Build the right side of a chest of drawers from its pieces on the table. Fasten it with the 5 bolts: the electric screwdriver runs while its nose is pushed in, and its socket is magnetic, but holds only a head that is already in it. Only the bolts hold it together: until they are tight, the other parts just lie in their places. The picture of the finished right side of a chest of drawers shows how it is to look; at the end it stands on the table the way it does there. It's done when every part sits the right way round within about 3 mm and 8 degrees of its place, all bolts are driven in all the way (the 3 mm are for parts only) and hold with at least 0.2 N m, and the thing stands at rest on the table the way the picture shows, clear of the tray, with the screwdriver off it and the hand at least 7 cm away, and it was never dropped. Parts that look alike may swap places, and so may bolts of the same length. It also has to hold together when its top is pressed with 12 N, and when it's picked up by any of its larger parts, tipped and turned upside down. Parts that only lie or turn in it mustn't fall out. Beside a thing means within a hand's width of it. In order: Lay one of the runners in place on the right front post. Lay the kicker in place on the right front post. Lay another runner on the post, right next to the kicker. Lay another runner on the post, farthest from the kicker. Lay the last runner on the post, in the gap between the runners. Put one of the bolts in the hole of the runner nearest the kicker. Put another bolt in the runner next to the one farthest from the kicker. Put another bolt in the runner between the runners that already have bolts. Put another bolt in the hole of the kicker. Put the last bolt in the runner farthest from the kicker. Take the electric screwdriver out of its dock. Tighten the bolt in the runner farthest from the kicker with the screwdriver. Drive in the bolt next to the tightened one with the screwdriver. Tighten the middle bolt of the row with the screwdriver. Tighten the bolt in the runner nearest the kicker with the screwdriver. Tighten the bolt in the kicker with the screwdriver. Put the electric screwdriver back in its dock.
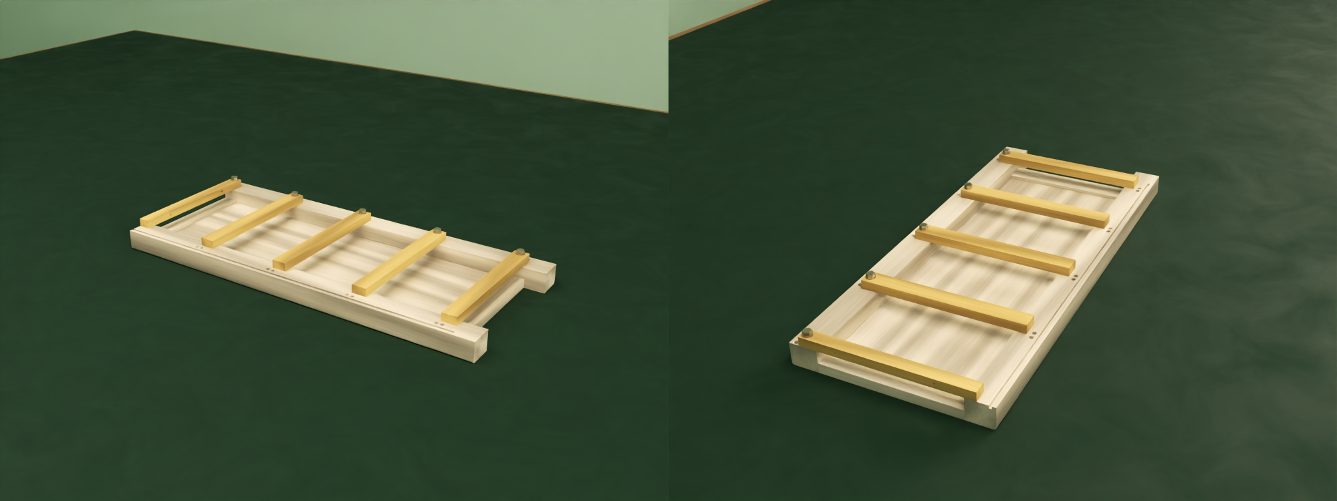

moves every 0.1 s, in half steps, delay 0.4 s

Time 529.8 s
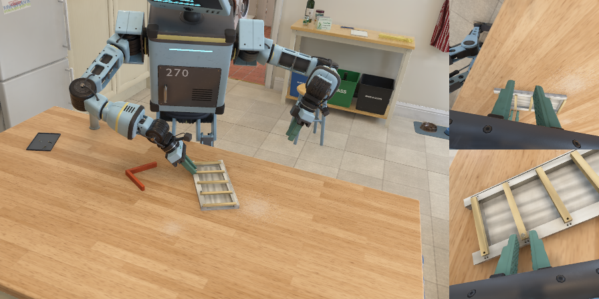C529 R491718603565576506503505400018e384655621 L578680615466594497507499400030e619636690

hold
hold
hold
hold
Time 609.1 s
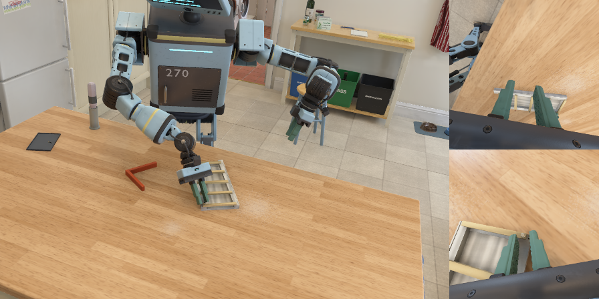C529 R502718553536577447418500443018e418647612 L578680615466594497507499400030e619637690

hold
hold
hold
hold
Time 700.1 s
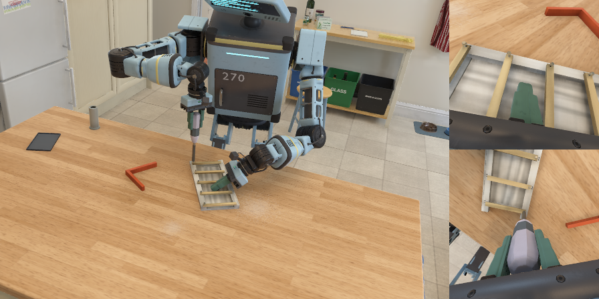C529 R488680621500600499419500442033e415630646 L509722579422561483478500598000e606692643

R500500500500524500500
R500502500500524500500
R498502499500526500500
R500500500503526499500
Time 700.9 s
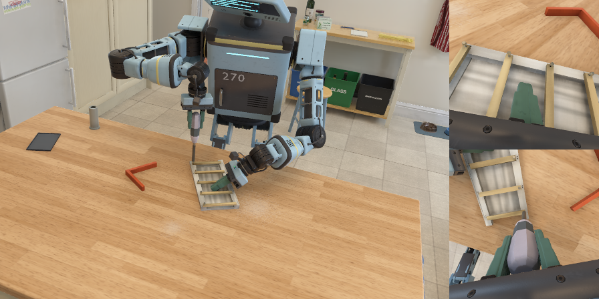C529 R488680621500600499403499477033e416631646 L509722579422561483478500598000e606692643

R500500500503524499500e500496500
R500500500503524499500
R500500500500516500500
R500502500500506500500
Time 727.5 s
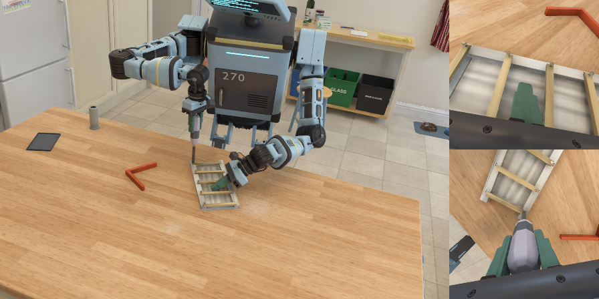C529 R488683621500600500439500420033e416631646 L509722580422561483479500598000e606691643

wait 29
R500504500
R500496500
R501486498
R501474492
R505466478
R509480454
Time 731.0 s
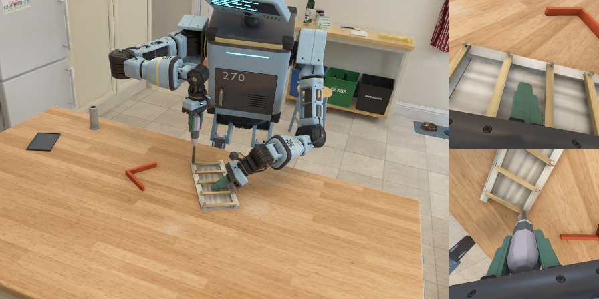C529 R488682621500600500439500421033e416631646 L509722580422561483479500598000e606691643

R513496438
R514500443
R509498458e519492482
R505498472
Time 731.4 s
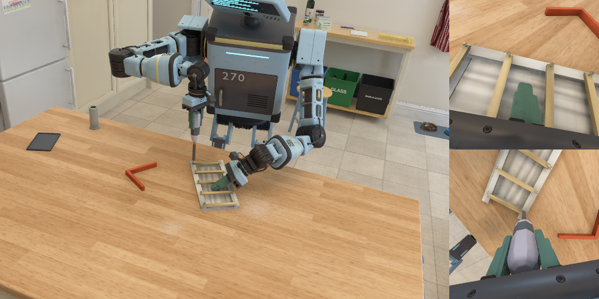C529 R489678619500600500439500420033e417629644 L509722579422561483478500598000e606691643

R504500480
R502500486
R501502492
hold
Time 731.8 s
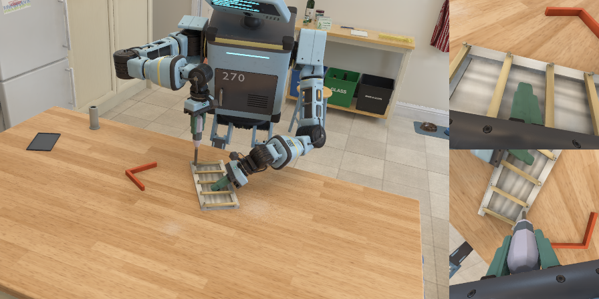C529 R491677607500600500439500421033e422628639 L509722579422561483478500598000e606692643

hold
hold
hold
hold
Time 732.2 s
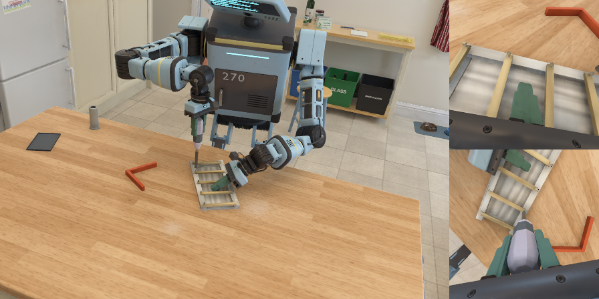C529 R492678604500600500439500421033e423628638 L509722579422561483478500598000e606692643

hold
hold
hold
hold
hold
hold
hold
hold
hold
R500498500
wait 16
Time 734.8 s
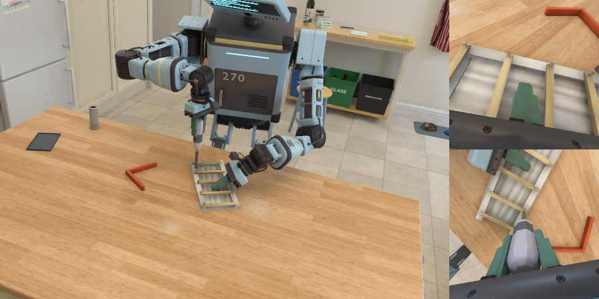C529 R492678604500600500439500421033e423628638 L509722579422561483478500598000e606692643

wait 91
R500500500500498500500
R500502500500490500500
R498506499500486500500
R498506499500486500500
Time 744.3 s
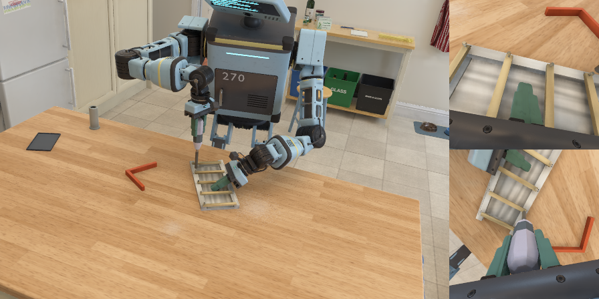C529 R492678604500600500439500421033e423628638 L509722579422561483478500598000e606692643

R501504498500490500500
hold
R500498500500498500500
hold
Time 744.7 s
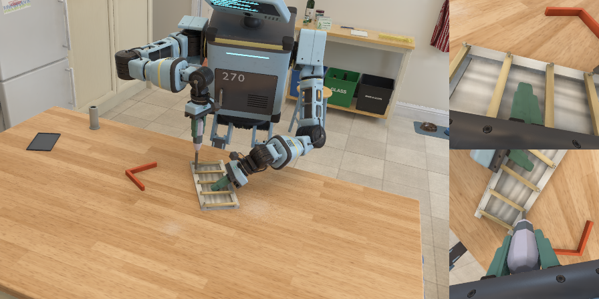C529 R492679604500600500445500416033e423629638 L509722579422561483478500598000e606692643

hold
hold
hold
hold
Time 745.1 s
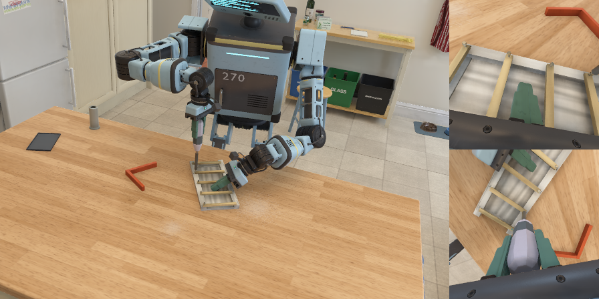C529 R492679604500600500449500414033e423629638 L509722579422561483478500598000e606692643

hold
R501500498
hold
R500502500
R500502500
R500502500
hold
R499500497500512500500
R499500497500522500500
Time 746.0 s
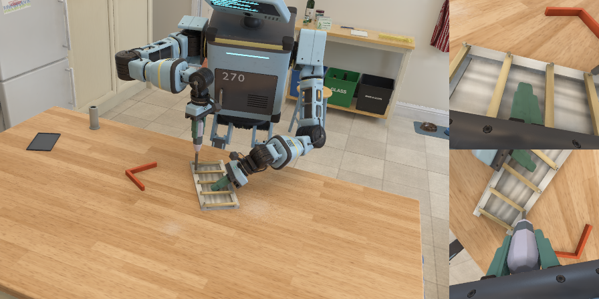C529 R492680604500600500449500414033e423629638 L509722579422561483478500598000e606692643

R499500497500508500500
R501498498500484500500
R501498498500472500500
R501498498500470500500
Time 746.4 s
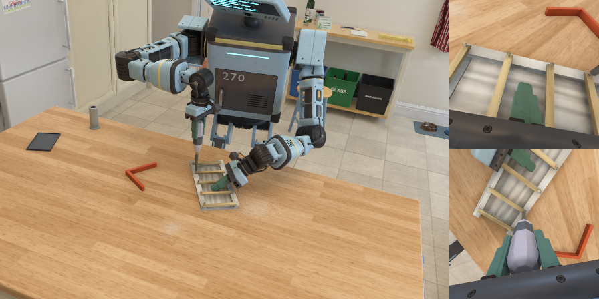C529 R492680604500600500446500416033e423630638 L509722579422561483478500598000e606692643

R500500500500480500500
R500500500500492500500
hold
hold
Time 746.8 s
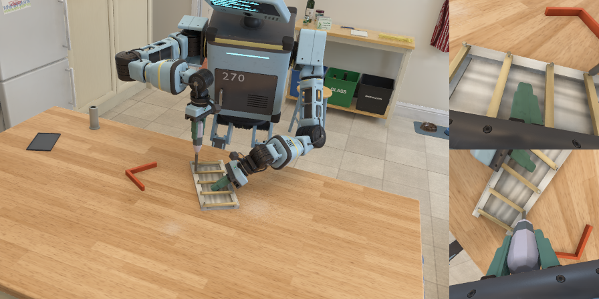C529 R492680603500600500451500413033e423630638 L509722579422561483478500598000e606692643

hold
hold
hold
hold
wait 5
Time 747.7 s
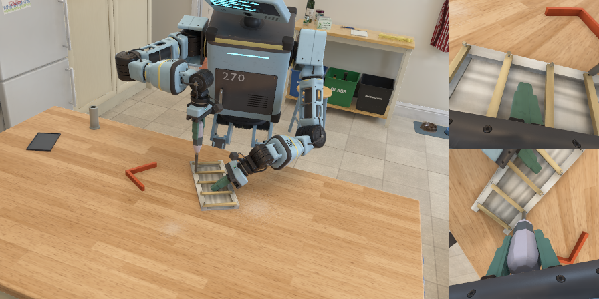C529 R492681603500600500459500409033e423630638 L509722579422561483478500598000e606692643

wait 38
R500502500
R500506500
R498510499
R498510499
R499510497
hold
R500508500
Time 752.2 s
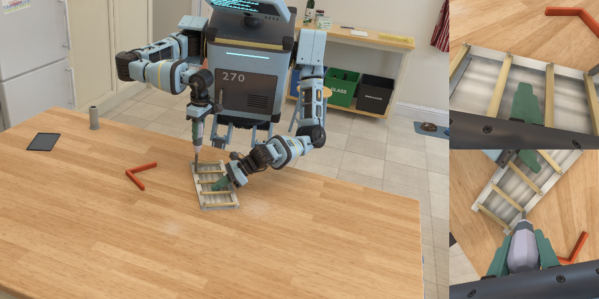C529 R492681604500600500459500409033e423630638 L509722579422561483478500598000e606692643

hold
hold
hold
hold
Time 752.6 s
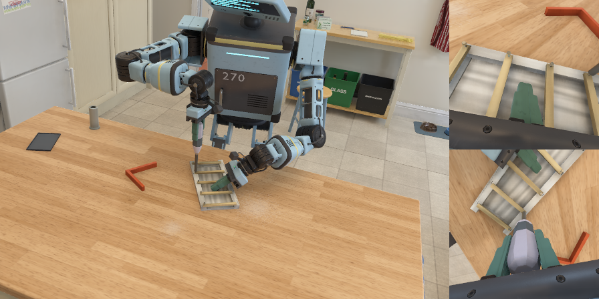C529 R492681603500600500459500409033e424630638 L509722580422561483478500598000e606692643

R498508499
hold
R500508500
hold
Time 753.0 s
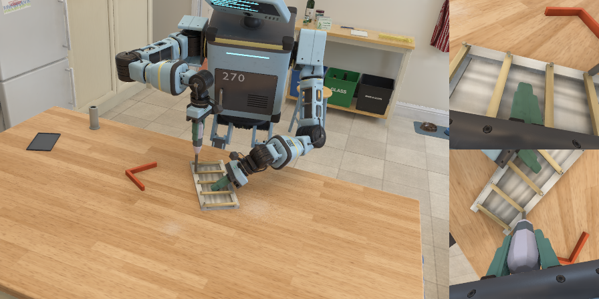C529 R492681604500600500459500409033e424631638 L509722580422561483478500598000e606692643

R500508500
hold
R498510499
hold
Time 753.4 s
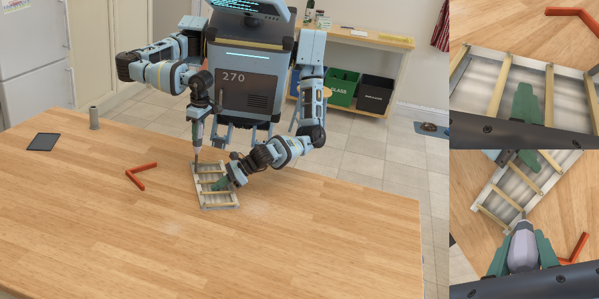C529 R492682604500600500459500409033e423631638 L509722580422561483478500598000e606692643

hold
hold
hold
hold
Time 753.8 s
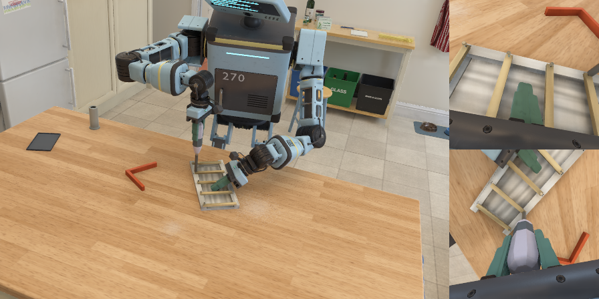C529 R492682604500600499459499409033e423631638 L509722580422561483478500598000e606692643

hold
hold
R501510498
hold
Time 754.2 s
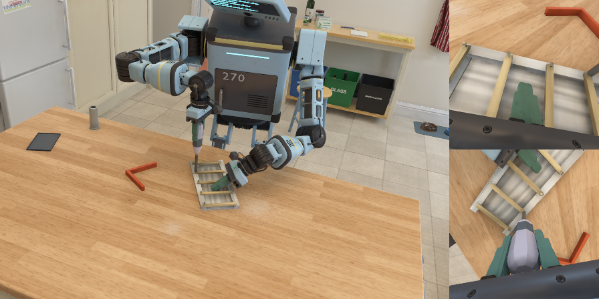C529 R492682604500600500459500409033e423631638 L509722580422561483478500598000e606692643

hold
R498508499
hold
hold
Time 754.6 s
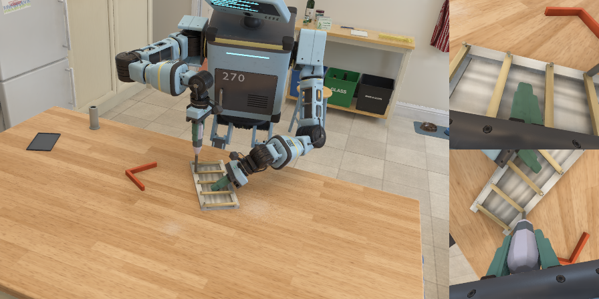C529 R492682603500600500459500409033e424631638 L509722580422561483478500598000e606692643

Re499498502
hold
hold
hold
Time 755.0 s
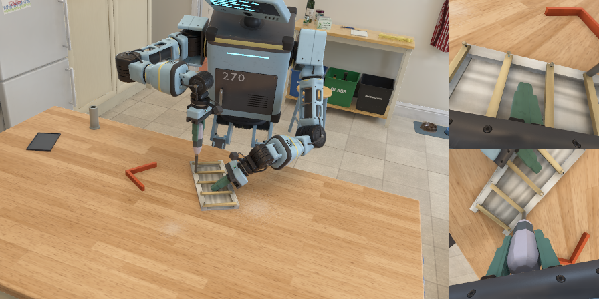C529 R492682603500600500459500409033e424631638 L509722580422561483478500598000e606692643

R500508500
hold
hold
hold
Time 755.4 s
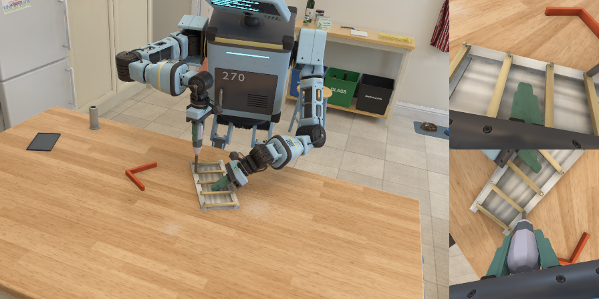C529 R492682603500600500459500409033e424630638 L509722579422561483478500598000e606691643

hold
hold
hold
hold
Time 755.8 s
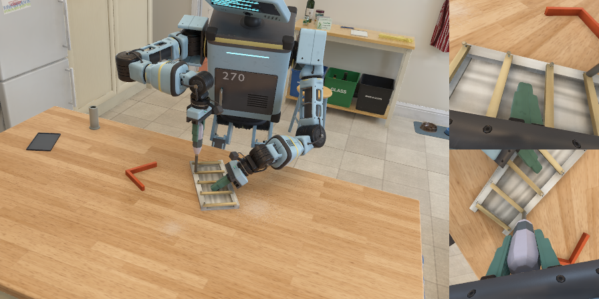C529 R492682603500600500460500408033e424630638 L509722580422561483478500598000e606691643

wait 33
R500502500
R500494500
R500484496
R500470489
R505466474
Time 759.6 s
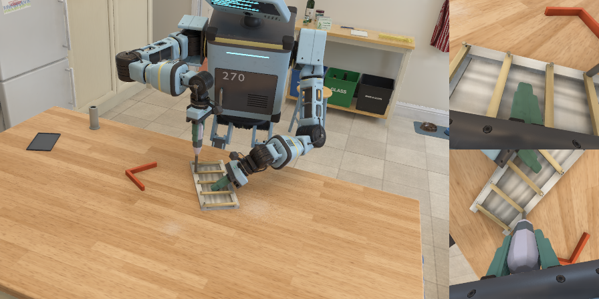C529 R492682603500600500459500409033e424630638 L509722580422561483478500598000e606691643

R510482450
R513494438
R512500446
R508500462
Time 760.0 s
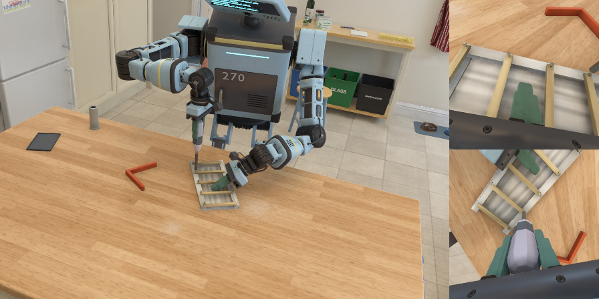C529 R492678602500600500459500409033e424629638 L509722579422561483479500598000e606691643

R505500474e513494490
R503500482
R503502488
R501500492
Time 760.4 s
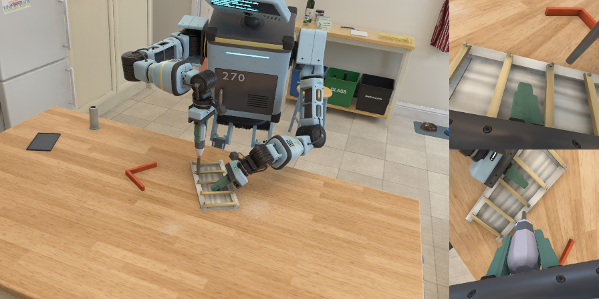C529 R495677590500600500459500409033e431628633 L509722579422561483478500598000e606691643

R500500496
hold
hold
hold
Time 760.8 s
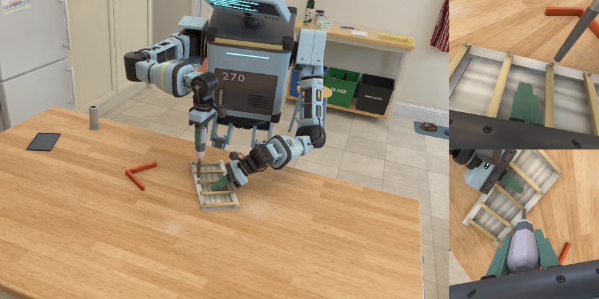C529 R495677587500600500459500409033e433627631 L509722579422561483478500598000e606692643

hold
hold
hold
hold
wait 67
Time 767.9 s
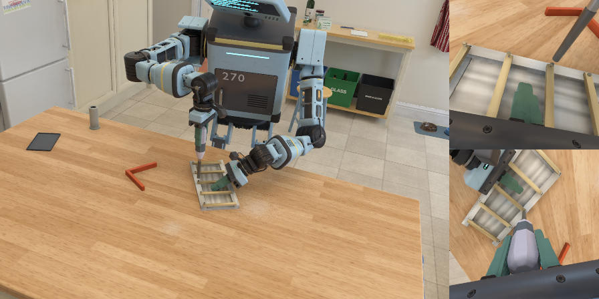C529 R495677587500600500459500409033e433627631 L509722579422561483478500598000e606692643

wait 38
R500500500
R500502500500504500500
R501504498500510500500
R501504498500514500500
R500506500500514500500
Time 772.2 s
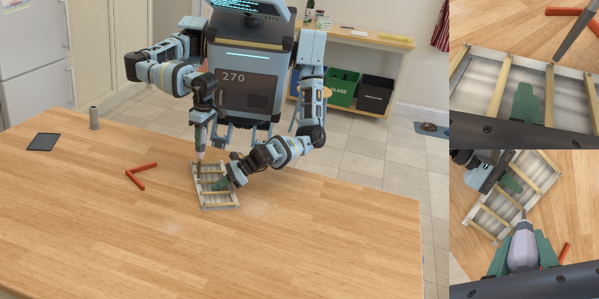C529 R495678587500600500459500409033e433627631 L509722579422561483478500598000e606692643

R500504500500510500500
R500502500500508500500
hold
hold
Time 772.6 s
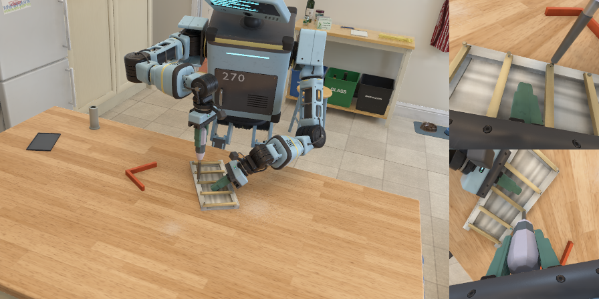C529 R496679586500600500452500412033e433628631 L509722579422561483478500598000e606692643

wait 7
R502502501
hold
R500502500
R501502498500506500500
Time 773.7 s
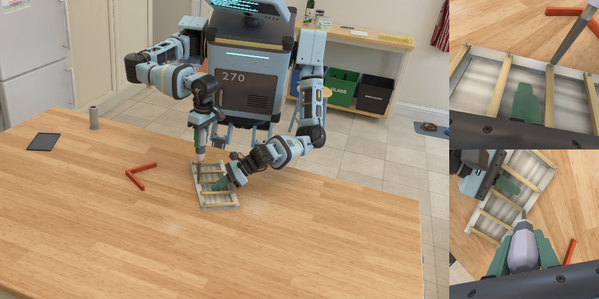C529 R496679587500600500448500415033e433629631 L509722579422561483478500598000e606692643

R499500497500518500500
R499498497501516498500
R499498497501496498500
R501498498500476500500
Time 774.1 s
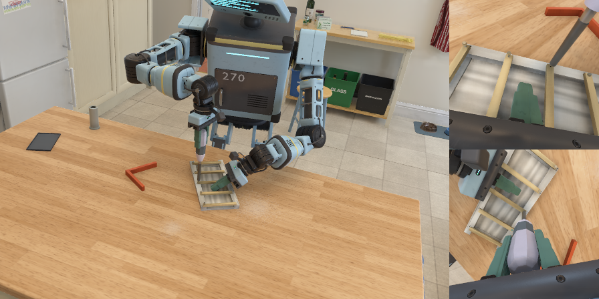C529 R496680587500600499447499415033e433629631 L509722579422561483478500598000e606692643

R500498500500468500500
R500498500500474500500e497492501
R500498500500486500500
hold
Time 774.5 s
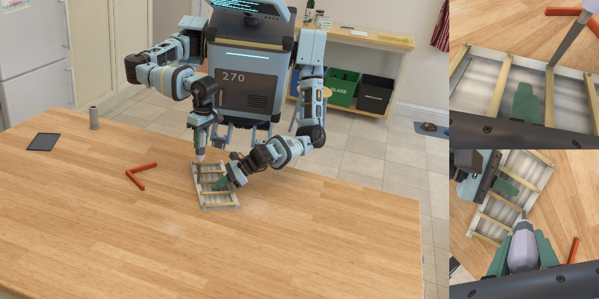C529 R496681586500600500448500415033e433629631 L509722579422561483478500598000e606692643

hold
hold
hold
hold
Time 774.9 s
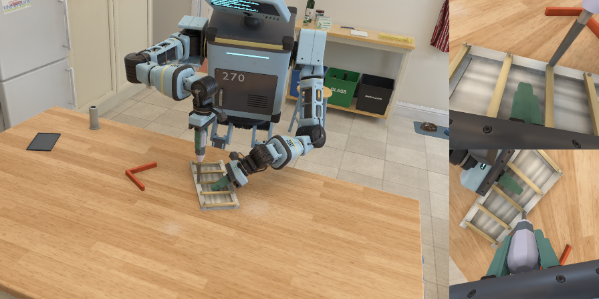C529 R496680586500600500459500409033e433629631 L509722579422561483478500598000e606692643

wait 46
R501500498
R501504498
R500506500
R500510500
R500512500
hold
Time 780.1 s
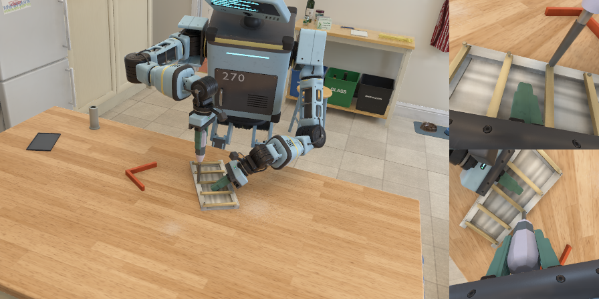C529 R496681586500600500459500409033e433629631 L509722579422561483478500598000e606692643

hold
hold
R498508499
R498508499501500498500
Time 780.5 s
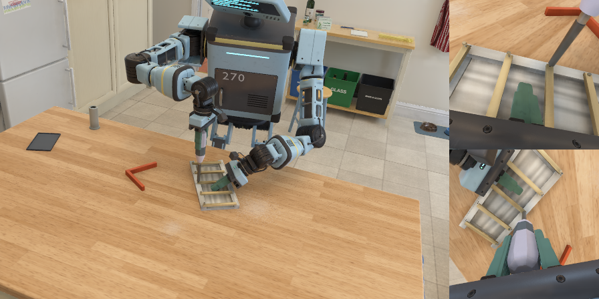C529 R496681586500600500459500409033e434629631 L509722580422561483478500598000e606692643

hold
R500508500
hold
hold
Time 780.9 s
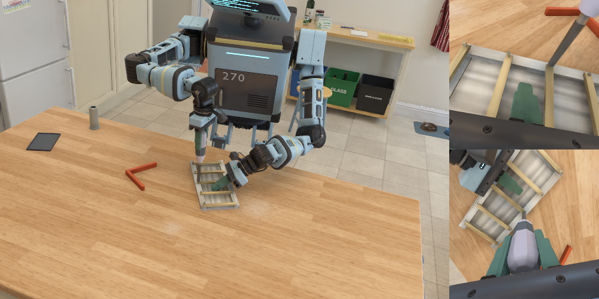C529 R496681586500600500459500409033e434629631 L509722580422561483478500598000e606692643

R500508500
hold
R500510500
hold
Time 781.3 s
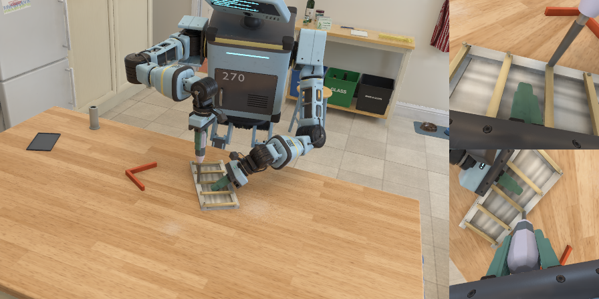C529 R496681586500600500459500409033e433629631 L509722580422561483478500598000e606692643

hold
hold
hold
hold
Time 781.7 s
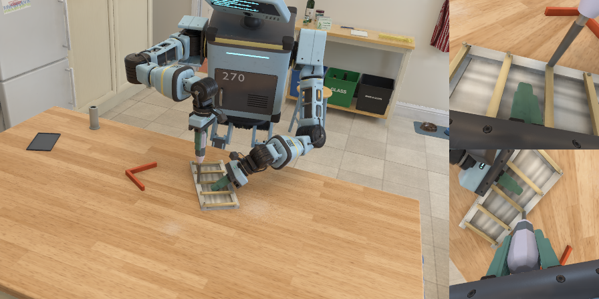C529 R496682586500600500459500409033e433629631 L509722580422561483478500598000e606692643

hold
R500510500
hold
hold
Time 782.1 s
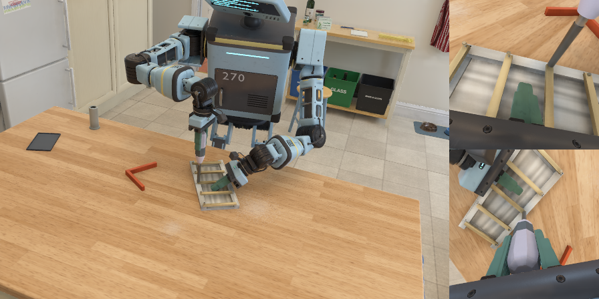C529 R496682586500600500459500409033e433629631 L509722580422561483478500598000e606692643

hold
hold
hold
R500510500
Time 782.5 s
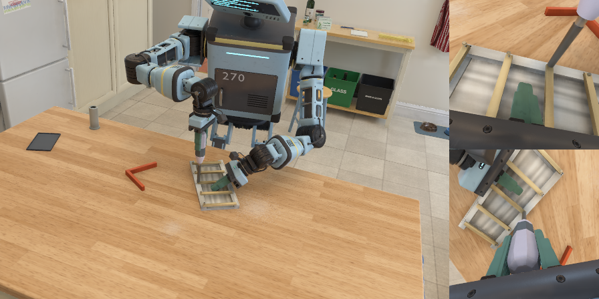C529 R496682586500600500459500409033e433630632 L509722580422561483478500598000e606692643

hold
hold
hold
hold
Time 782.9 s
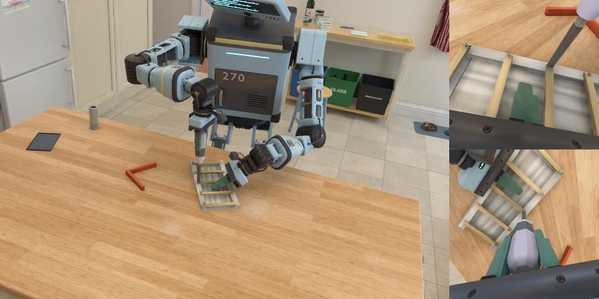C529 R496682586500600500459500409033e433630632 L509722580422561483478500598000e606692643

hold
hold
hold
hold
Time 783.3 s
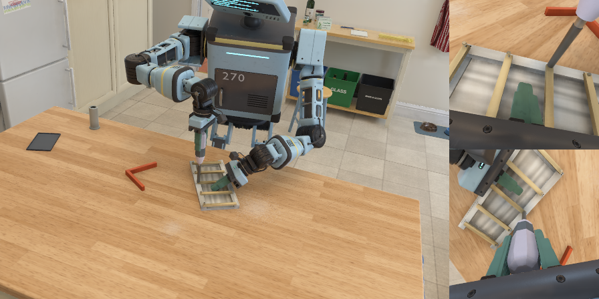C529 R496682586500600500459500409033e433630632 L509722580422561483478500598000e606692643

hold
hold
hold
hold
